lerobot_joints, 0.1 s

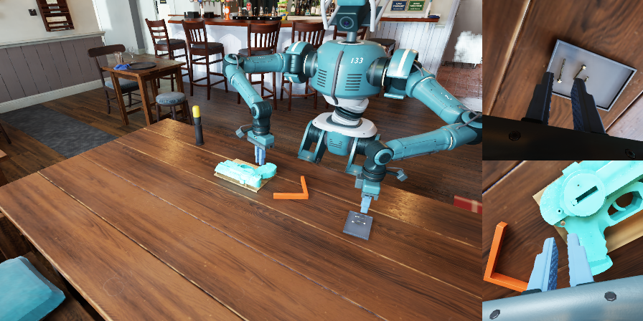R joints 95 34 -112 98 -90 69 83, 470 -148 874, 3 0 -100, -34 -94 -1, 13. L joints 63 53 -80 100 -108 81 -28, 447 258 817, -1 -1 -100, 97 26 -1, 22. Torso joints 392. Base. Camera 1279 373 1443, -69 -52 -51, -59 80 -3
{"right_j1.pos": 95.0, "right_j2.pos": 34.4, "right_j3.pos": -112.2, "right_j4.pos": 98.0, "right_j5.pos": -90.3, "right_j6.pos": 69.4, "right_j7.pos": 82.9, "right_grip.pos": 12, "left_j1.pos": 62.7, "left_j2.pos": 52.5, "left_j3.pos": -79.8, "left_j4.pos": 99.7, "left_j5.pos": -107.8, "left_j6.pos": 81.2, "left_j7.pos": -28.0, "left_grip.pos": 20, "t1.pos": 392.3, "forward.pos": 0.0, "left.pos": 0.0, "turn_left.pos": 0.0}

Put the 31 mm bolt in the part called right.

{"right_j1.pos": 95.0, "right_j2.pos": 34.4, "right_j3.pos": -112.2, "right_j4.pos": 98.0, "right_j5.pos": -90.2, "right_j6.pos": 69.4, "right_j7.pos": 82.9, "right_grip.pos": 12, "left_j1.pos": 62.5, "left_j2.pos": 52.4, "left_j3.pos": -79.9, "left_j4.pos": 99.5, "left_j5.pos": -108.0, "left_j6.pos": 81.0, "left_j7.pos": -28.1, "left_grip.pos": 8, "t1.pos": 392.2, "forward.pos": 0.0, "left.pos": -0.1, "turn_left.pos": 0.0}
